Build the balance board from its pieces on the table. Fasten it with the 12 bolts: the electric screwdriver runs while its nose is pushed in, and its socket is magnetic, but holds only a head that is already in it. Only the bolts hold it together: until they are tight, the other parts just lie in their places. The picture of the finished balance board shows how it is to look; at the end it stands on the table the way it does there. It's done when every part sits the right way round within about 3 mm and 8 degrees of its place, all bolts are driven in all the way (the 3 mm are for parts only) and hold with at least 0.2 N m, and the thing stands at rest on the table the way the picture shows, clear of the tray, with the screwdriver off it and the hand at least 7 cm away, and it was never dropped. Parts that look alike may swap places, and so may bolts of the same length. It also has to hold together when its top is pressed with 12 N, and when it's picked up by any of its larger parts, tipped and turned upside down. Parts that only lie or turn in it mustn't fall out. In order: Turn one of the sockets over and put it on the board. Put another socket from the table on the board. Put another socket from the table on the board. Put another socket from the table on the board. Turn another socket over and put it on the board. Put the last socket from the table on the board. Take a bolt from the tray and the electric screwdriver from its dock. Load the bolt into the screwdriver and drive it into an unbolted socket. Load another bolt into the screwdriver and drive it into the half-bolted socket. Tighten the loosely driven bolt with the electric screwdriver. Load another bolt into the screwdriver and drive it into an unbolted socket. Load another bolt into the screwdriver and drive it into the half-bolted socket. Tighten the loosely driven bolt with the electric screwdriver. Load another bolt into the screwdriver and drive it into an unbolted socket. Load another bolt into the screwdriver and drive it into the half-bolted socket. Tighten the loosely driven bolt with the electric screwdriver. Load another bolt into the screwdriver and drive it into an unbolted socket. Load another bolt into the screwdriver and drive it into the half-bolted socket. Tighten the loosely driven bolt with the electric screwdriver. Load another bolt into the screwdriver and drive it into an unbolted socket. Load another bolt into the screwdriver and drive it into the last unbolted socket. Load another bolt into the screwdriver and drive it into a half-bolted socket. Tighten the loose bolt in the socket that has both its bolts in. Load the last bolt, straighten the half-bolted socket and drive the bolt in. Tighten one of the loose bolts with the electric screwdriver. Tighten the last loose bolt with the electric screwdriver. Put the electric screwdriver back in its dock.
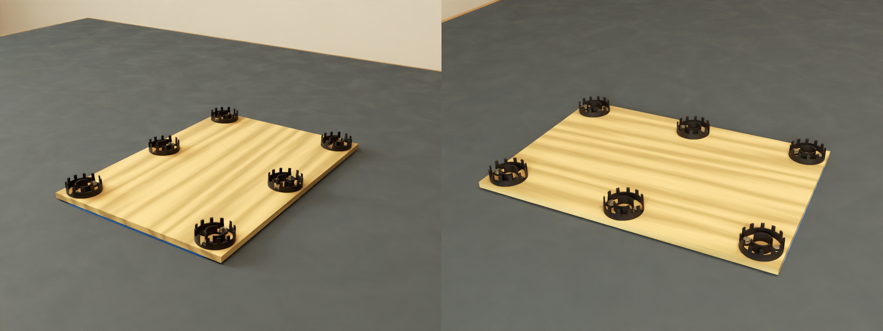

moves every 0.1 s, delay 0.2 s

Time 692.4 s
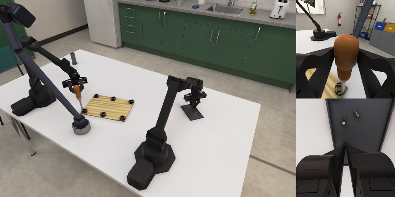C538 R581716497504600502406504467002 L395677479537523410408496461037

R491453518507505497500 L498507499
R481456522508508498500 L498508499501501501500
R468463527509511500500 L498507500
R458470532510514501500 L498507500
R448477537510518503500 L498506499
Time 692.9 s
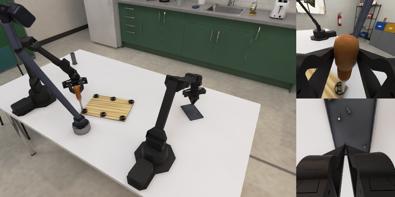C538 R578707499504600504404505474002 L395678479537523410408495461037

R441482539510520504500
R436485537511521505500
R435485535511521506500 L498504499
R435485531510521507500 L500497498501501499500
R435485528510521508500 L502491498501500497500
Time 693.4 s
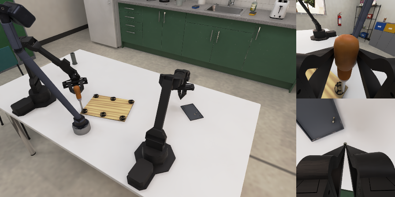C538 R557705512501599512400501501002 L395678479537522410408495461037

R434485525509521509500 L503489498
R434484522509521510500 L504488498500500496500
R433484519508521510500
R433483516507521511500 L504490498
R433482514506521512500
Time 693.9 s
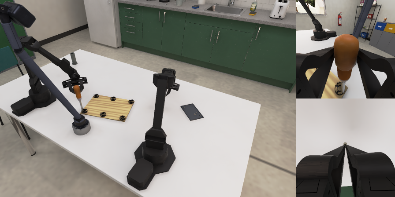C538 R530705522493597521407486534002 L395678479537523410408495461037

R433480511505520512500
R434481508505520513500
R434482505504520513500
R433483502503520514500
R433482499502520514500
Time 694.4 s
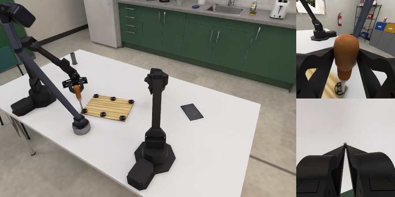C538 R507705525486596526422473557002 L395678479537523410408495461037

R432481496502519514500
R433481494501519515500
R433480491500519515500
R434479488499519515500
R435478486498519515500
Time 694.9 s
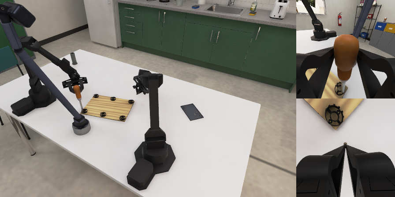C538 R482704523476593528448463577002 L395678479537523410408495461037

R436478484498518515500
R439479482497518516500
R441480479496518516500
R442481477495518516500
R442481475494518516500
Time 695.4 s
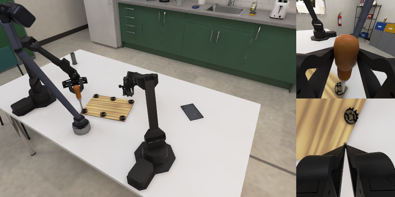C538 R458703517467590529478463590002 L395678479537523410408495461037

R443481474494518515500
R445481472493517515500
R447480470493517515500
R449481469492517515500
R451487469490516514500
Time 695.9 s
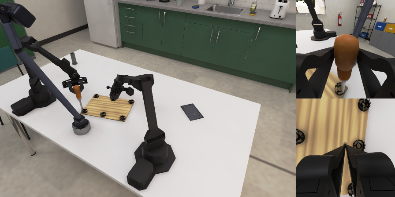C538 R435702505457586527511476596002 L395678479537523410408495461037

R454493471490515512500
R456496477492512511500
R459501484494510510500
R463509491496507507500
R468513498
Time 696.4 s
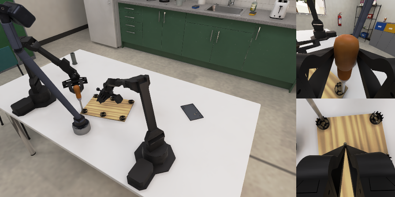C538 R418702494450583524533493594002 L395678479537523410408495461037

R474512504
R480510506502500503500
R485505507
R489501506
R492499504502500502500
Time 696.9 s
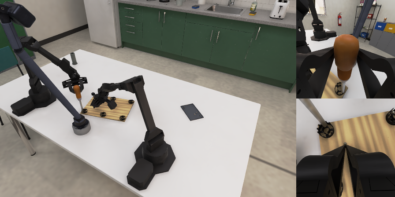C538 R411710493449583523537496593002 L395678479537523410408495461037

R494498501501499501500
R495497500
R496497500
hold
hold
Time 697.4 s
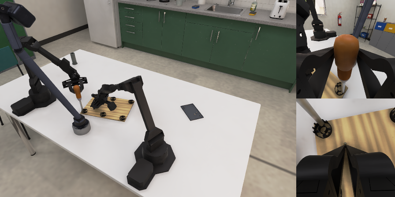C538 R410712494449583523537496593002 L395678479537523410408495461037

hold
hold
hold
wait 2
L504487498
L505484499
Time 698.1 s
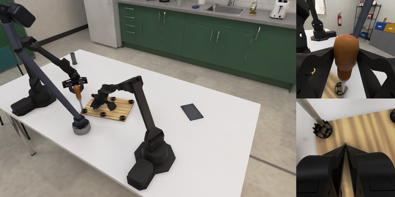C538 R410713494449583523536496593002 L395678479537523410408495461037

L505480499
L505475499499500495500
L504471500
L504469500
L504472500499499495500
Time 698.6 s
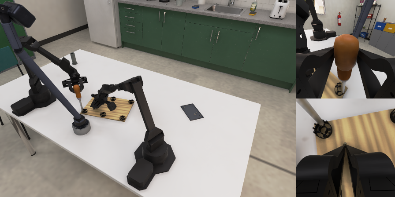C538 R410713494449583523536496593002 L396676479537523410408495461037

L504474500
L504478500
hold
hold
hold
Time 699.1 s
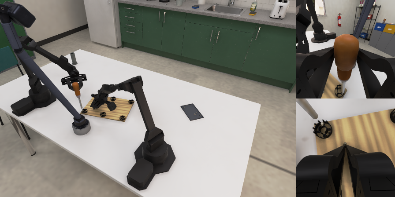C538 R410713494449583523536496593002 L395672479538523410408496460037

hold
hold
hold
hold
hold
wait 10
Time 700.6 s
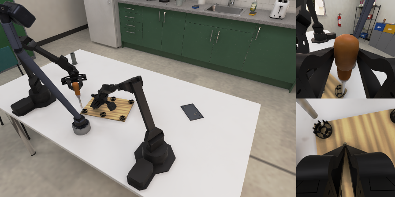C538 R410713494449583523536496593002 L396671479538523410408496461037

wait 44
R498495500
R500486502501500501500
R502477503502500502500
R505471502501500503500
R508465502501499505500 L504485500
R514462501499498508500 L505482500
R518464500498497511500 L508477501498500495500
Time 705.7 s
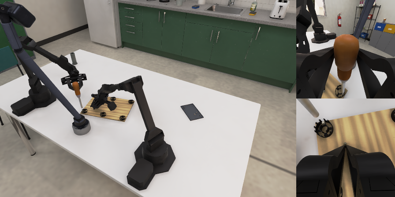C538 R411711493449583522536497593002 L396671479538523410408496461037

R520466501497496516500 L514472502497500495500
R520465505497496521500 L521467504496501496500
R518462510500498525500 L530458507495501496500
R517458516503500527500 L539452511495502496500
R517455521507503527500 L546445517495503495500
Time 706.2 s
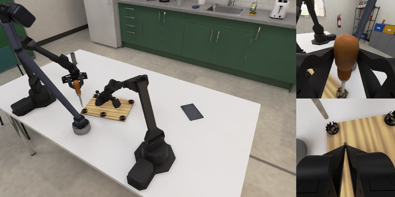C538 R417704492436575513527506596002 L399666479537521409408496461037

R518454524511506526500 L550441521495504495500
R521455529514508524500 L549439525496505495500
R523457532515510522500 L546439527497506495500
R525457534516512520500 L543440531499507495500
R524458535516513518500 L540443534500507496500
